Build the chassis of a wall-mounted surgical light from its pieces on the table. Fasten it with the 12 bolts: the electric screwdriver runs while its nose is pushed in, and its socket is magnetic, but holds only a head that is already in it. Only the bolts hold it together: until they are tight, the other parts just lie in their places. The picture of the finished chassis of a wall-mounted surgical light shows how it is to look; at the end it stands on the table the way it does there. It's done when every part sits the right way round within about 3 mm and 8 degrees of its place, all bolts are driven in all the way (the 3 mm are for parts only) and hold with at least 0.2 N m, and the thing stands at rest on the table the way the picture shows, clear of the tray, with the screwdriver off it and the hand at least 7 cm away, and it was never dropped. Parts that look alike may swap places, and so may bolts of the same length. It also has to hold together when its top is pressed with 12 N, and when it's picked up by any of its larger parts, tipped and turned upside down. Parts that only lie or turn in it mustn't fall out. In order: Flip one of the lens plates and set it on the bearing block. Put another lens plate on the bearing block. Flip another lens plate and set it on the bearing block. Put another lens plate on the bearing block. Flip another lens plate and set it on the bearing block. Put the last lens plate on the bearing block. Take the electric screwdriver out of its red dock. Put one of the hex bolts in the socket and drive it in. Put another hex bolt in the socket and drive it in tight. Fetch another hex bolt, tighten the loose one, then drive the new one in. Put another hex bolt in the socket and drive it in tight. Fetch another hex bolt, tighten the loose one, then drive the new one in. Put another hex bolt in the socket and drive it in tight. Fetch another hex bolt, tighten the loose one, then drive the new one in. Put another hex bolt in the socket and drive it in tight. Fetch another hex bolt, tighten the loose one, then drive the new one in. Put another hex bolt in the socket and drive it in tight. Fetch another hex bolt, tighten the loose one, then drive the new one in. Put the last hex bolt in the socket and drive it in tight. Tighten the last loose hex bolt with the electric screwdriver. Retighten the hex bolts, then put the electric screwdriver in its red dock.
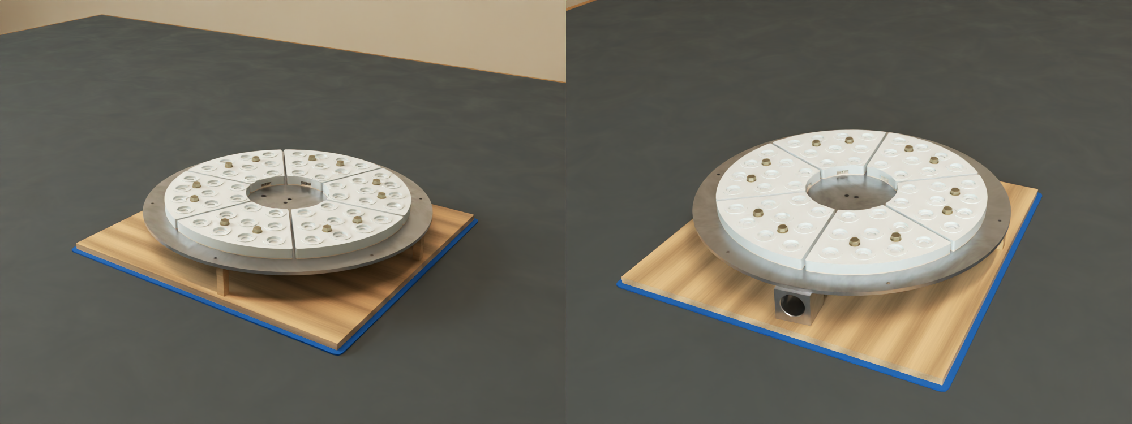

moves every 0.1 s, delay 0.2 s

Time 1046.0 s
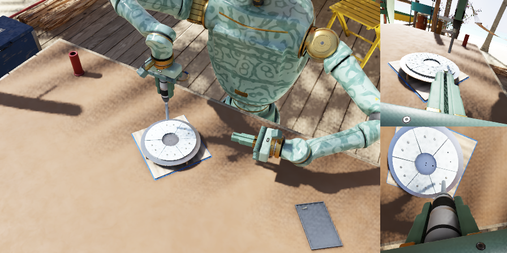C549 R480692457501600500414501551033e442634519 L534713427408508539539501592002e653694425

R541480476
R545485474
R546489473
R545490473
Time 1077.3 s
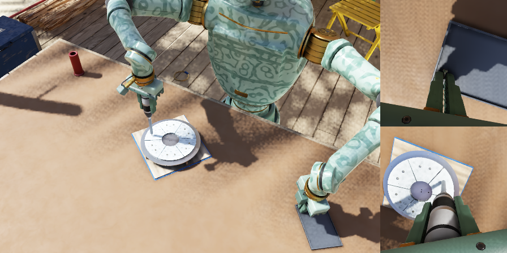C549 R464701446501600500414501551033e440642516 L589743375498600508518508402004e641660412

hold
hold
hold
L501500501500500500497
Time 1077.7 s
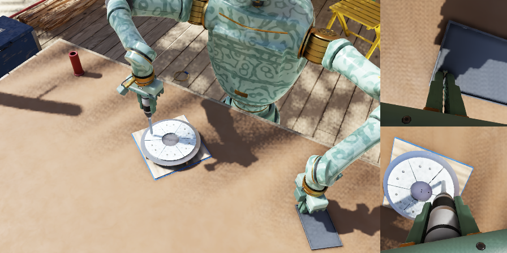C549 R464701446501600500414501551033e440642516 L589743375500600499518499402004e642660412

hold
hold
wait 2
L500500500500500500509
hold
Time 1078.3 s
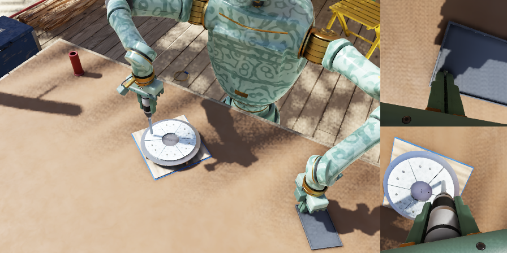C549 R464701446501600500414501551033e440642516 L589743375500600499518499402001e643660413

hold
hold
hold
L500500501500500500509
hold
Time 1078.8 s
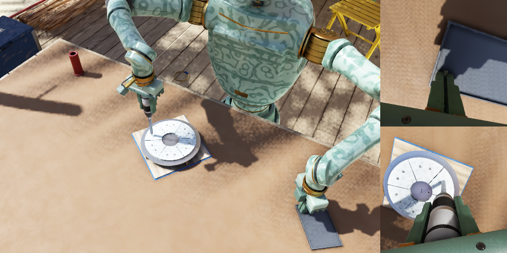C549 R464701446501600500414501551033e440642515 L589743375500600499518499402002e642660412

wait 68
R501501500
R501504500
hold
R500500501
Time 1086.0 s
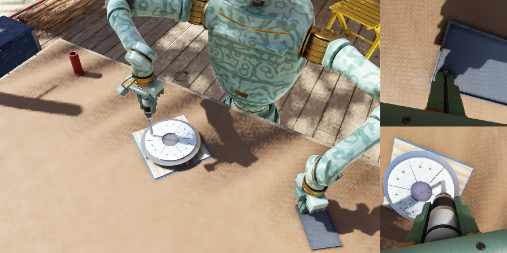C549 R464702446501600500414501551033e440642515 L589743375500600499518499402002e642660412

hold
hold
hold
hold
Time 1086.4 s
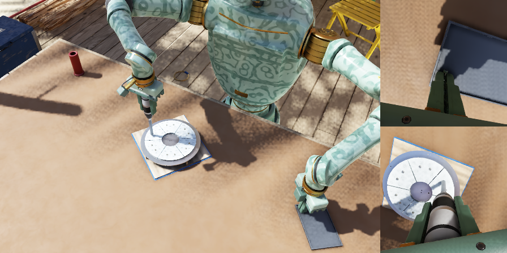C549 R464702446501600500414501551033e440643515 L589743375500600499518499402002e642660412

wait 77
R500501500 L500498500
R500502501 L500495500
R500504501 L499490500500501501500
R500506501 L499485502500503501500
R500506500 L497484504500506503500
L494487505500510504500
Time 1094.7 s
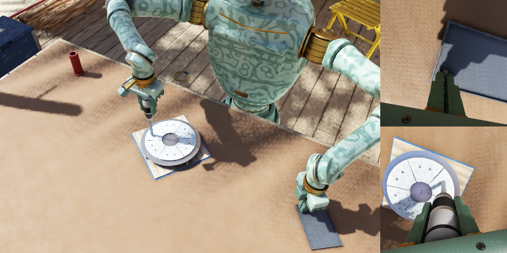C549 R464703446501600499414501551033e440643515 L589741375499600499517499401002e643659413

L492491506501514506500
L490494508501517507500
R500504501 L490496509500518507500
L490497510500518507500
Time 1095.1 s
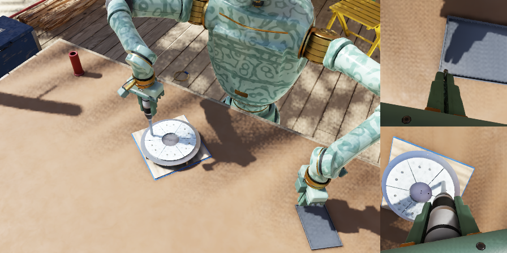C549 R464703446500600500414501551033e440643515 L586736377492600500500500400002e646658414

L490497509500518508500
L489497509501518508500e504500503
R500504501e499505500 L490496509500518508500
L490496509500517508500
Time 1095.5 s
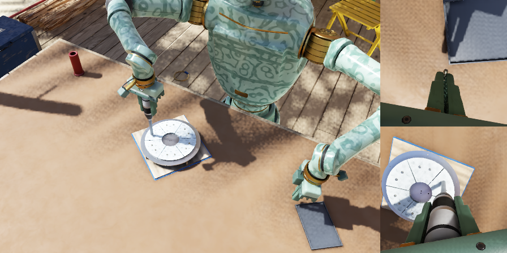C549 R464703446500600499414501551033e440643515 L582735381482598504474499403002e648659415

R499505501 L491497509500517508500
R499505500 L491498509499517508500
L490496509497517509500
L490496510496517509500
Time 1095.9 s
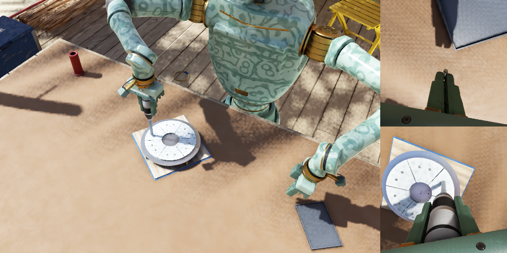C549 R464704446501600499414501551033e440644515 L578734384473596510451495413002e649659416

L490497510496517509500
L490497509496516509500
L490496508496516509500
L491496509496516510500
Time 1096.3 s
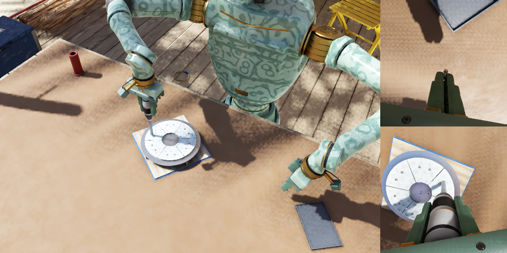C549 R464704446501600499414501551033e440644515 L574733388463592513432483429002e652660417

L490496509495517510500
R500504501 L490496509495517510500
L490496509495516509500
L491496510495516509500
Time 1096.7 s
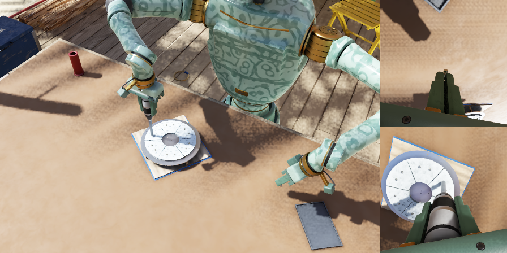C549 R464704446501600499414501551033e440644515 L570731392455587517420469448002e653662419

L491496510495516510500
L491495509494515511500
L490496508493514511500
R500504500 L490496508491513511500
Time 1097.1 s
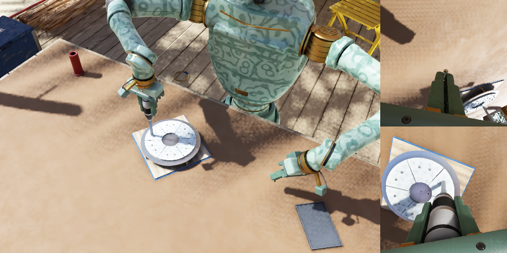C549 R464704446500600499414501551033e440644515 L566730396447582522416454470002e654664419

R499505501 L490496509491513511500
L491495509491513511500
L491496509492513511500
L490495509492513511500
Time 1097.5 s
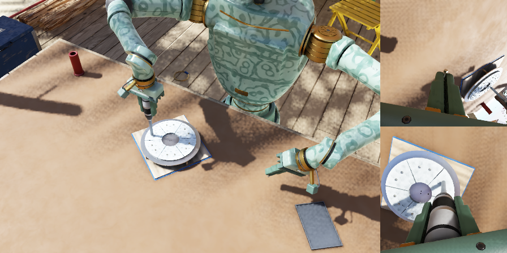C549 R464704446501600499414501551033e440644515 L561728399439575524421439493002e656666420

R500502500 L491496509491513511500
R500499500 L491495509491513512500
R500498501 L491495509491513512500
L491495509490513511500
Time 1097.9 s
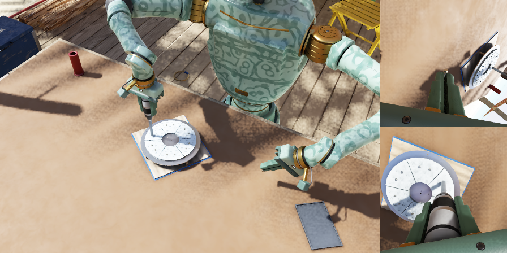C549 R464704446501600500414501551033e440644515 L557726403432568527433427516002e656668421

L491496509490512511500
L491496508489510512500
L491496509489510512500
L491496509488509512500
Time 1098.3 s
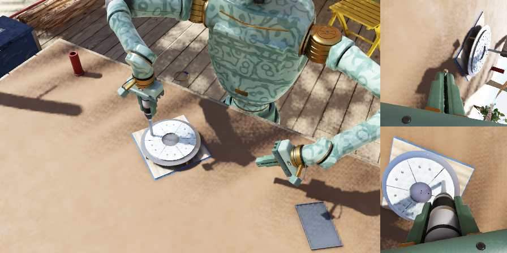C549 R464703446501600499414501551033e440644516 L553724406427560531451421537002e657670421

L490495509488509513500e501504500
L491495509488509513500
L491495509488509512500
R500500501 L492495509488509512500
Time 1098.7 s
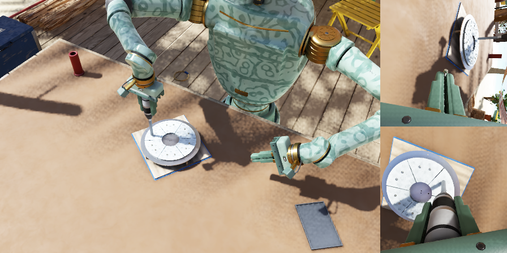C549 R464703446501600499414501551033e440644515 L549722410421552532472422556002e657672421

L492496510488509513500
L491496509488509513500
L491495509488508513500
L491495509488507512500
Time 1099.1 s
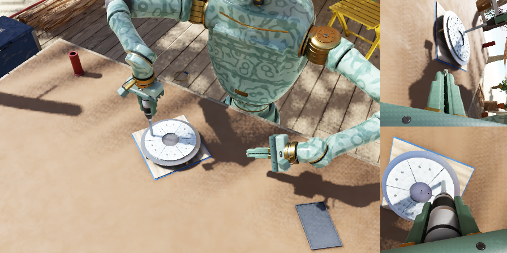C549 R464703446501600499414501551033e439644516 L546720414416542535494430571002e657675421

L492495509487506513500
L492495509486505513500
L492495509486504513500
L491495509486504513500
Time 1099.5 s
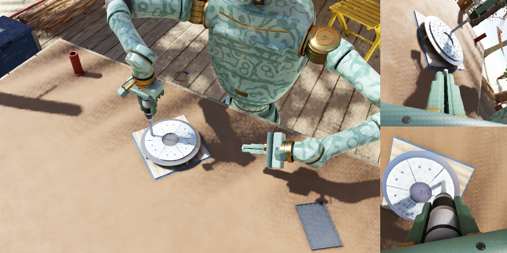C549 R464703446501600499414501551033e439644516 L542718418413533536514445582002e656679422

L491495509486504513500
L492495509486504513500
L492495509486504513500
L492495509487504514500e496513501
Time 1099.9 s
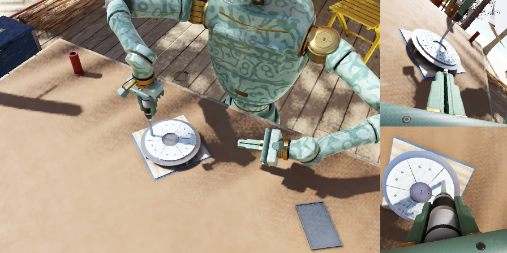C549 R464703446501600499414501551033e439644516 L539716421410525536526464589002e656684423

L492496509487504513500
L493497508488503511500
L494497506490503509500
L496497504494502507500
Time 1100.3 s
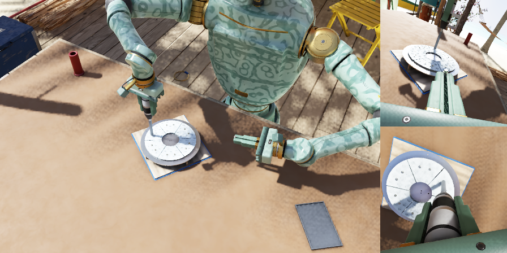C549 R464703446501600499414501551033e439645515 L535714425408513538537490593002e654690423

L498498502497501504500
L499499502
L500499501499500500500
hold
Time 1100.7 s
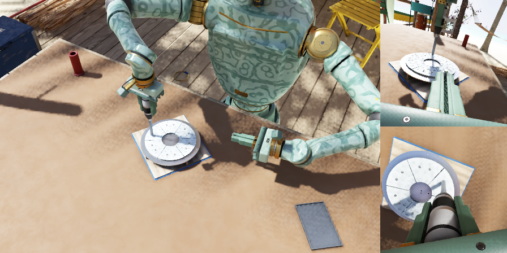C549 R464703446501600499414501551033e439645516 L534713427408508539539501592002e653693424

hold
L500500501
hold
R500499501
R500497501
R500493501
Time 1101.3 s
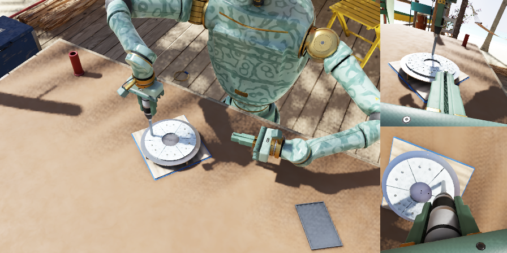C549 R464703446501600499414501551033e439645516 L534713427408508539539501592002e653693424

R500488501
R500483501
R501482500
R504480499
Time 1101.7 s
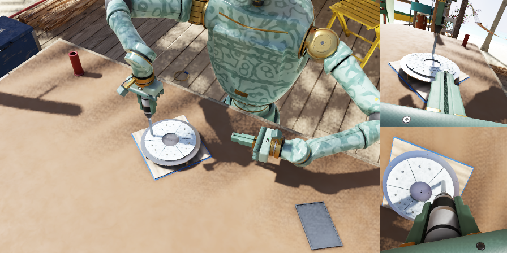C549 R464701446501600500414501551033e440643516 L534713427408508539539501592002e653693424

R509477497
R517475495
R526473493
R534475490
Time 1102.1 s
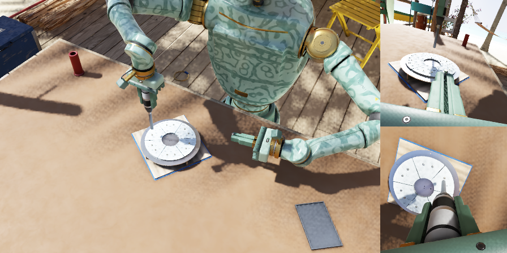C549 R466693446501600500414501551033e441639515 L534713427408508539539501592002e653693424

R542478488
R547483487
R550486487
R550489487
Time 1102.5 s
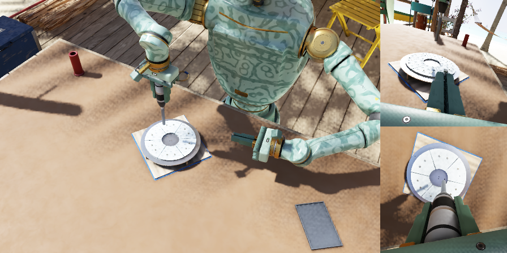C549 R479684441500600500414500551033e449631508 L534713427408508539539501592002e653693424

R550489487
R548490487
R545492488
R540495488 L498500501
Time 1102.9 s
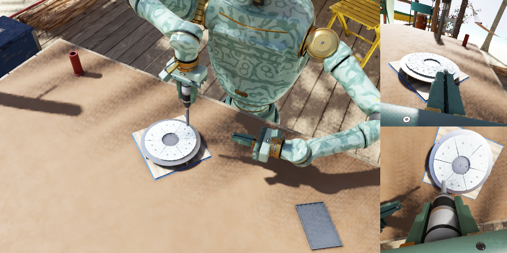C549 R500679435500600500414500551033e462625498 L534713427408508539539501592002e653693424

R536497490 L494500503
R530499492 L489500505
R524500494 L485500507
R518500496 L484500507
